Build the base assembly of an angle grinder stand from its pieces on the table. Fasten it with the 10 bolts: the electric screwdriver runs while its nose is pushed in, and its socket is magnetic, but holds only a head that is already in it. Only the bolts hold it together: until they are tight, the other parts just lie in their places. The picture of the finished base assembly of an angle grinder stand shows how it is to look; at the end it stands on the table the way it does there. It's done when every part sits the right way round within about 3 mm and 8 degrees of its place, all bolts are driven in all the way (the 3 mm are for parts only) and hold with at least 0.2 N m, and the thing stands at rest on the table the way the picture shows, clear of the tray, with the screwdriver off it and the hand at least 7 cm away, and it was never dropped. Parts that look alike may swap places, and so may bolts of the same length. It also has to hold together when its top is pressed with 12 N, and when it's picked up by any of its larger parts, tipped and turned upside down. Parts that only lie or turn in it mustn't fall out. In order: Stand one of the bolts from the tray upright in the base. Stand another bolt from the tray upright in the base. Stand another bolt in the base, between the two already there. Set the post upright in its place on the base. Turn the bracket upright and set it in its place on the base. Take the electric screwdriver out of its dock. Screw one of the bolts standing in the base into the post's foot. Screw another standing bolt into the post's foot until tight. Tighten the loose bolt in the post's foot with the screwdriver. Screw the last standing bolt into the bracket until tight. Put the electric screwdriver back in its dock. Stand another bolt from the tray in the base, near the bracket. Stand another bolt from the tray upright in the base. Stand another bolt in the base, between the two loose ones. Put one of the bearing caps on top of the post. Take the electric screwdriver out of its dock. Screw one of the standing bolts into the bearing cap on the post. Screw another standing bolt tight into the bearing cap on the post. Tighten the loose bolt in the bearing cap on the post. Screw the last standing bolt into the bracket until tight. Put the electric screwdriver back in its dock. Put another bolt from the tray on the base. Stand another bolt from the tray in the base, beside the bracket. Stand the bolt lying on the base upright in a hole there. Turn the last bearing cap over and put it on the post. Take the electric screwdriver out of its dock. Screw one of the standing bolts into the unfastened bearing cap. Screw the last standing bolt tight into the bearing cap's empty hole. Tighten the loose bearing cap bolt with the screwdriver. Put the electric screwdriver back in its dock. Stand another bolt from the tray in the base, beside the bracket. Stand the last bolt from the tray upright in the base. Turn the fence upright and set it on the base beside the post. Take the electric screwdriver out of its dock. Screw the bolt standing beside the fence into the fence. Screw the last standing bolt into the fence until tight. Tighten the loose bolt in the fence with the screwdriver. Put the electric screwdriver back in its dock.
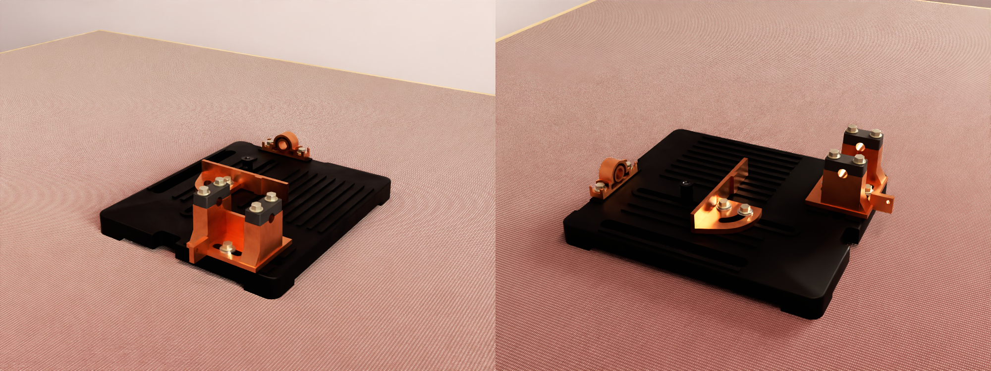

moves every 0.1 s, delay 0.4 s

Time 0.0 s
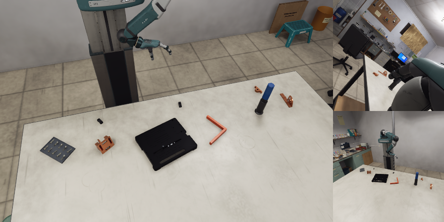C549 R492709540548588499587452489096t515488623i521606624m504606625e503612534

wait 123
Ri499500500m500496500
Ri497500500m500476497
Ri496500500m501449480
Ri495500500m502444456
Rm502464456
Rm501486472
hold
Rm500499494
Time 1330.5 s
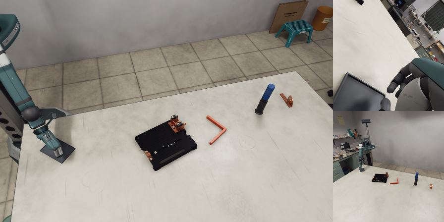C549 R370752399504598481568483428006t518532607i518562608m506544574e315633469

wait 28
R497499501501501500500
R494498502502501500500
R487496504503503500500
R480494506505505501500t500499500
R473492508507507501500
R467490509509508501500
R466490509509509501500
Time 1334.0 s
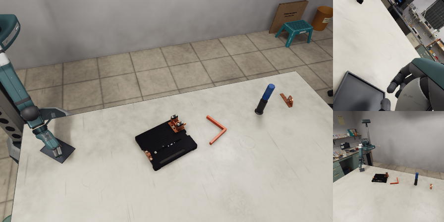C549 R367751400503598483566485427006t518532607i518562608m506544574e314631469

R469491508508508501500i500501500
R476493506506506501500
R484495504504504501500
R491498502
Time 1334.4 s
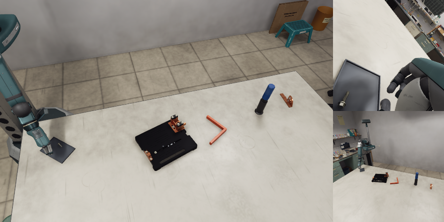C549 R353747405501600495556495418007t518531607i518562608m506544574e309622468

R496500501
R499500500501500500500
hold
hold
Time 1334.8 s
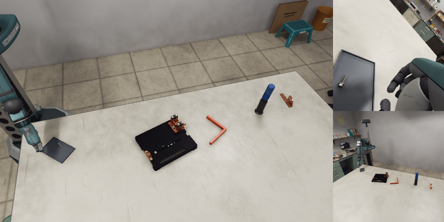C549 R348746407500600499552499415007t518531607i518563608m506544574e306617468

R500500500500500500500
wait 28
R500496500
R500492500
R500485500
R500481500
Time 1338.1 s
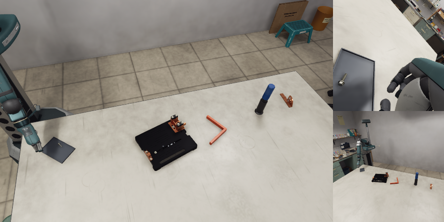C549 R348746407500600500552500415007t518531607i518563608m506544574e306617468

R500481500
R500485500
R500490500
hold
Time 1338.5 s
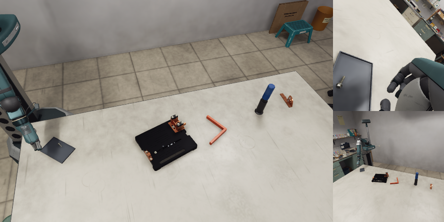C549 R348739407500600500552500415007t518531607i518563608m506544574e305613469

hold
hold
hold
hold
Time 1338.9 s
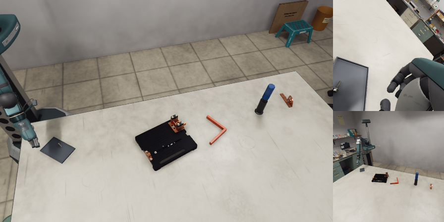C549 R348736407500600500552500415007t518531607i518563608m506544574e304609471

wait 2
B504500500
B511500500
B520500500
B529500500
B538500500
B546500500
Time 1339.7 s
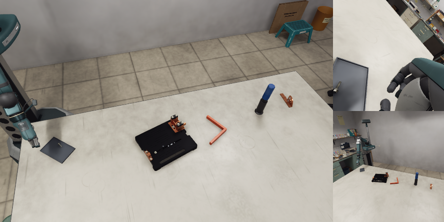C549 R349736407500600500552500415007t518531607i518563608m506544574e306609471

B553500499
B559500499
R500500499 B565500499
R500500500 B569500500
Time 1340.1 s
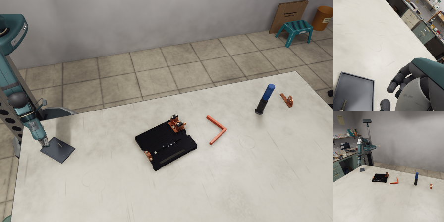C549 R364736407500600500552500415007t518531607i518563608m506544574e321609471

B572500500
B574500500
B575500499
B574500499
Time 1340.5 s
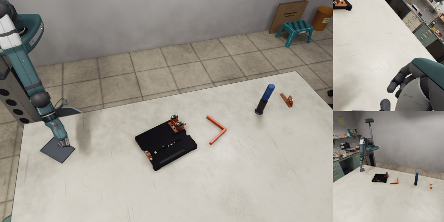C549 R389736407500600500552500415007t518531607i518563608m506544574e346609471

B573500499
B570500500
B567500500
B561500500
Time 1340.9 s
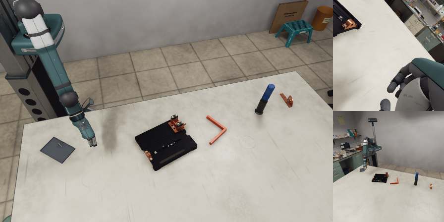C549 R420736408500600500552500414007t518531607i518563608m506544574e377609472

B556500499
B549500500
B542500500
B533500500
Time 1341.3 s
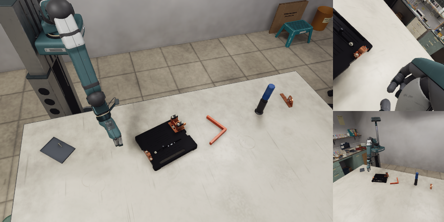C549 R448736408500600500552500414007t518531607i518563608m506544574e404609472

B524500499
B515500500
B507500500
hold
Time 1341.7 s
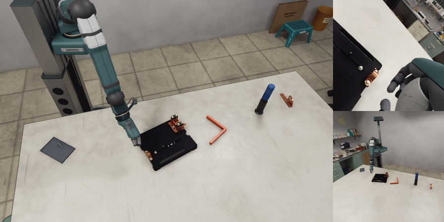C549 R465736408500600500552500414007t518531607i518563608m506544574e422609472

hold
hold
hold
hold
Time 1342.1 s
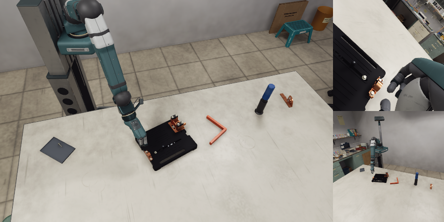C549 R469736408500600500552500414007t518531607i518563608m506544574e426609472

hold
hold
hold
hold
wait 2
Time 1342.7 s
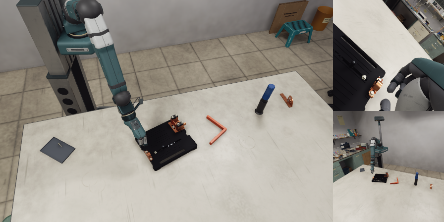C549 R469736408500600500552500414007t518531607i518563608m506544574e426609472

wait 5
R499500500
R495501498500501500500
R488501496500503500500
R475503494501506499500
R464504491501509499500
R456505490502511499500
R451506490502512499500
R448508491501513499500
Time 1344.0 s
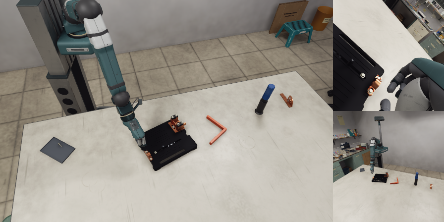C549 R466736407500600500549500413007t518531607i518563608m506544574e424609471

R447509493501513499500
R448509495502513499500
R448508496502513499500
R448507498501513498500
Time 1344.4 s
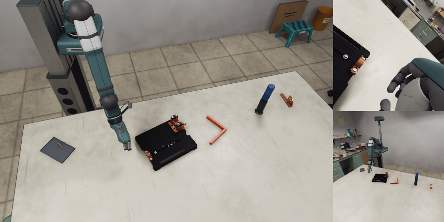C549 R448739404502600502535501406007t518531607i518563608m506544574e415609467

R448507500501513499500
R449507503501512499500
R449507504501512499500
R450507505501513498500
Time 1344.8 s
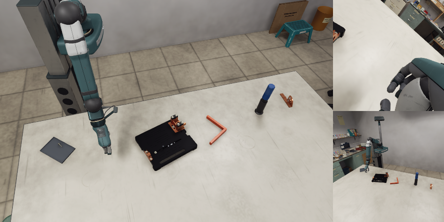C549 R425743402506600504515503401007t518531607i518563608m506544574e405609464

R451507507501513498500
R452507509501513498500
R453507512501513498500
R454507514501512498500
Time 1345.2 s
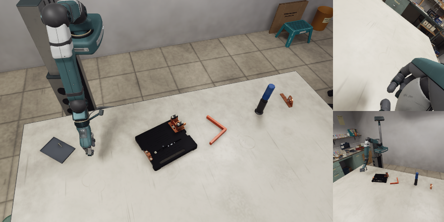C549 R407745403509600504499504400007t518531607i518563608m506544574e394610462

R454507516501512499500
R454507517501513499500
R456507518501513498500
R460507517501512498500
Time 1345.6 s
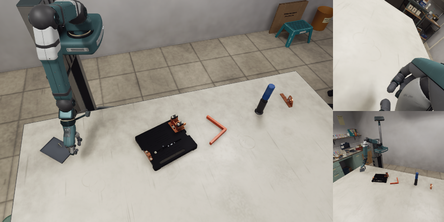C549 R388748407513599503481506402007t518531607i518563608m506544574e383610461

R465506516501510499500
R474504512500507499500
R483502507500505500500
R491501503
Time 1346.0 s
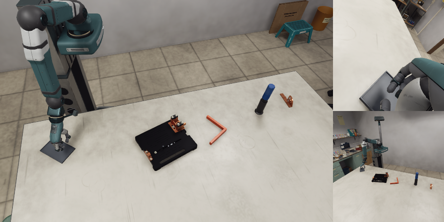C549 R371751414516599502464508407007t518531607i518563608m506544574e372612462

hold
R499500501
hold
hold
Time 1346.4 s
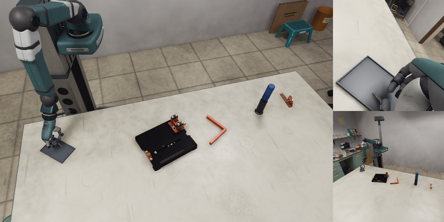C549 R362752419517598501455509411007t518531607i518563608m506544574e367612463

hold
hold
hold
hold
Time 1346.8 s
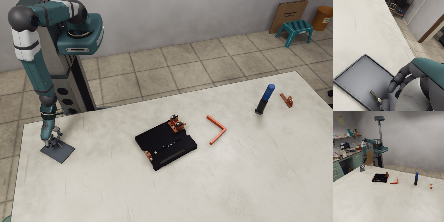C549 R362753419517599501455509411007t518531607i518563608m506544574e367612463

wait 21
R503505498
R505510496500499500500
R506513496
R505514497500499500500
R503511499
R501507500
R500503500
hold
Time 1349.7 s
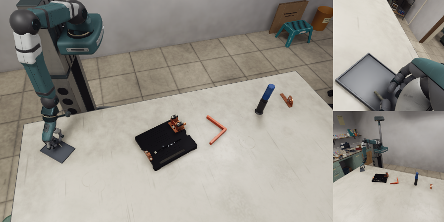C549 R363757417517598501456509411007t518531607i518563608m506544574e368617461

hold
hold
hold
hold
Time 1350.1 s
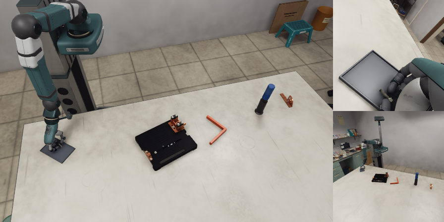C549 R364759417517598501456509410007t518531607i518563608m506544574e368619460

Ri499501500
Rt500505500i500495500
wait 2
Ri501495500
Rt500501500i501495500
Rt500501500
Rt500496500i500495500
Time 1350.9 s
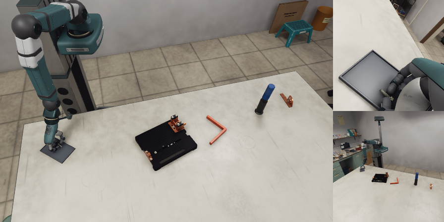C549 R364759417517598501456509410000t518536607i518558608m506544574e368619460

Rt500500499i500498499
Rt501505497i501495497m500500497
Rt501511495i502493495
Ri501493495m500500497
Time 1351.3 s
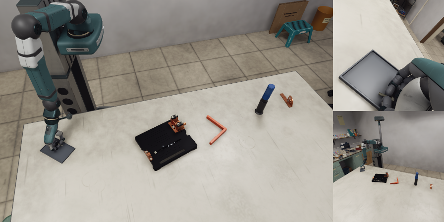C549 R364759417517598501456509410000t518536607i519554608m506544574e368619460

Rt501509496i501492496m500500497
Rm500500497
Rm500500497
Ri502492495m500500497
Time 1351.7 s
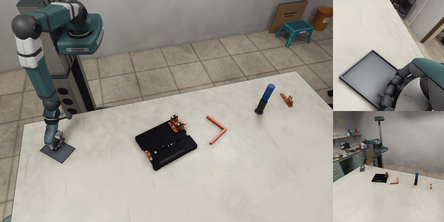C549 R364759417517598501456509410000t518538606i521552607m506544571e368619460

Rm500500497
Rm500500497
Rm500500497
hold
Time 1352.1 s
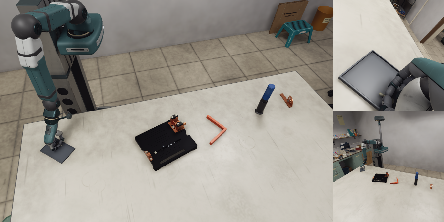C549 R364759417517598501456509410000t518538606i519552607m506544567e368619460

Rm500501498
R500498501
R500494501
R500489500
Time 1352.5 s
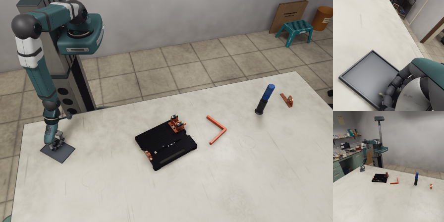C549 R364759417517598501456509410000t518538606i519552607m506544564e368619460

R500487500
R500489500
R500493500
R500496500
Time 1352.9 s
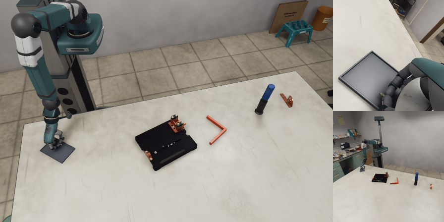C549 R364757418517598501456509410000t518538606i519552607m506545563e368616461

hold
R501500500
hold
hold
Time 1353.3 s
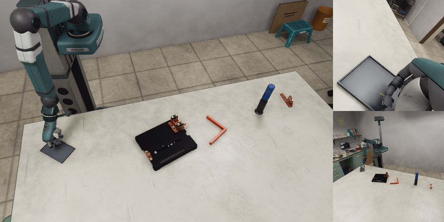C549 R364753417517598501456509410000t518538606i519552607m506545563e368613462

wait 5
R500499500
R500495500
R501489500
R505484497499499500500
R510481493499498500500
R517484490500496500500
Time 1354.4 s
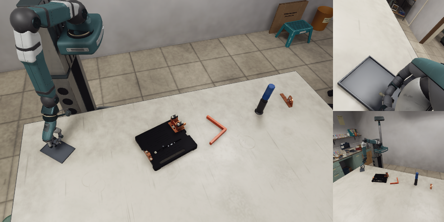C549 R364753417517598501456509410000t518538606i519552607m506545563e368613462

R525489487500494500500
R532494484499493500500
R537498483499492500500
R539500484499492500500
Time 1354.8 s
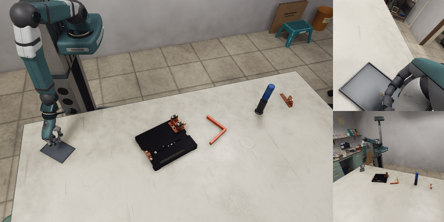C549 R366747416517598501458508410000t518538606i519552607m506545563e371607464

R540501484499492499500
R540500485499492499500
R541500487499492499500
R542500488499492499500
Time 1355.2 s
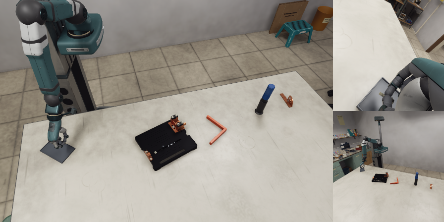C549 R379745409517598502468507406000t518538606i519552607m506545563e380607463

R543500489499492499500
R544500491499492499500
R545500492499492499500
R545500493500492499500
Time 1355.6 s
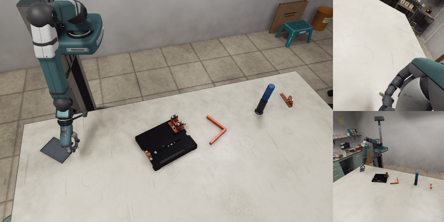C549 R395745403518598503479506402000t518538606i519552607m506545563e389609461

R544499494500492499500
R545499495499492499500
R545500497499492499500
R546501498499492499500
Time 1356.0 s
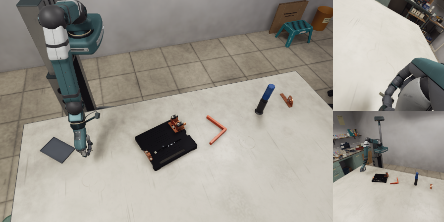C549 R413745400518598504490506401000t518538606i519552607m506545563e399612461

R546500499499492499500
R547499501499492499500i502491494
R547499504499492499500
R547500506499492499500
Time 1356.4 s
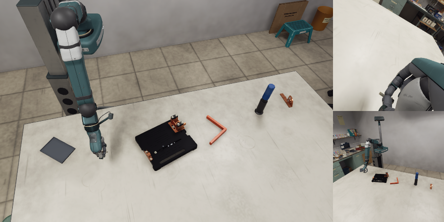C549 R431745398518598505501505400000t518538606i519552607m506545563e408614462

R548500507499492499500
R549500509500492499500
R549500511500492499500
R549500513499492499500
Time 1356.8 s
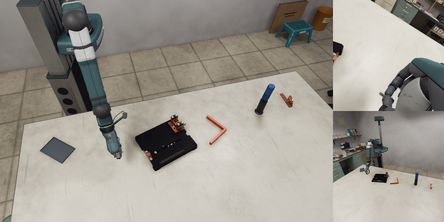C549 R450745398518598506513504401000t518538606i519552607m506545563e417617465

R548500514499492499500
R548500516499492499500
R549500517500492499500
R549499519500492499500
